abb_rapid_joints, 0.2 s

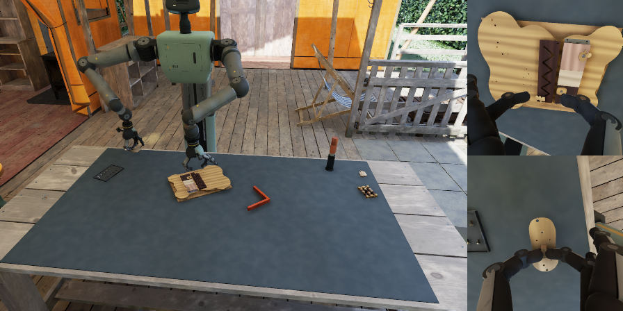R joints 64 73 -120 121 -42 -32 -40, 257 -350 59, -1 0 -100, -97 25 1, 2, tips 0 -12 128, 23 78 145, 0 8 130, -23 78 145. L joints 73 21 -104 83 -72 -13 -88, 496 115 99, -4 5 -100, 50 -87 -7, 44, tips 0 32 129, 23 -102 129, 0 -30 131, -23 -102 129. Torso joints 870. Base. Camera 1807 454 987, -85 -9 -52, -11 99 0
T_ROB_R: MoveAbsJ [63.6,72.7,-120.1,120.7,-42.1,-32.0,-39.7], vmax, fine, tool0;
T_ROB_R: g_MoveTo 2.3;
T_ROB_R: Set_thumb [0.0,-12.2,128.2];
T_ROB_R: Set_index [23.0,77.7,144.8];
T_ROB_R: Set_middle [0.0,7.8,130.2];
T_ROB_R: Set_ring [-23.0,77.9,145.4];
T_ROB_L: MoveAbsJ [72.9,21.1,-104.1,82.8,-71.6,-13.1,-88.2], vmax, fine, tool0;
T_ROB_L: g_MoveTo 44.5;
T_ROB_L: Set_thumb [0.0,31.9,128.8];
T_ROB_L: Set_index [23.0,-102.4,129.0];
T_ROB_L: Set_middle [0.0,-30.3,130.9];
T_ROB_L: Set_ring [-23.0,-102.3,129.1];
Set_torso [869.9];
Set_base [0.0,0.0,0.0];

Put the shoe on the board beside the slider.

T_ROB_R: MoveAbsJ [63.7,72.2,-120.0,121.1,-42.8,-32.6,-38.6], vmax, fine, tool0;
T_ROB_R: g_MoveTo 0.0;
T_ROB_R: Set_thumb [0.0,-5.3,124.2];
T_ROB_R: Set_index [23.0,78.2,144.7];
T_ROB_R: Set_middle [0.0,-4.0,123.0];
T_ROB_R: Set_ring [-23.0,78.3,145.0];
T_ROB_L: MoveAbsJ [72.9,21.8,-104.1,83.1,-71.2,-13.1,-88.7], vmax, fine, tool0;
T_ROB_L: g_MoveTo 44.4;
T_ROB_L: Set_thumb [0.0,32.5,128.7];
T_ROB_L: Set_index [23.0,-102.4,128.9];
T_ROB_L: Set_middle [0.0,-30.3,130.8];
T_ROB_L: Set_ring [-23.0,-101.7,129.5];
Set_base [0.0,16.6,0.0];
